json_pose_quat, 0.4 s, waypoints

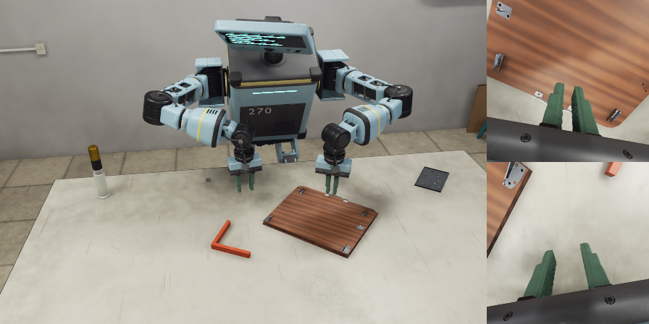R 470 -144 88, 0 0 -100, 18 -98 0, 34. L 534 147 97, -1 1 -100, -41 -91 0, 12. Base. Camera 1783 -231 995, -85 5 -52, 8 100 -3
{"right": {"position": [0.470, -0.144, 0.088], "rotation": [0.001, -0.996, -0.088, 0.000], "gripper": 0.034}, "left": {"position": [0.534, 0.147, 0.097], "rotation": [0.002, -0.977, 0.211, 0.005], "gripper": 0.012}, "base": [0.000, 0.000, 0.000]}

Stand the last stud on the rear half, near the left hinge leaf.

{"right": {"position": [0.470, -0.145, 0.088]}, "left": {"position": [0.534, 0.146, 0.097], "rotation": [0.003, -0.977, 0.211, 0.005]}, "base": [-0.088, -0.063, 0.000]}
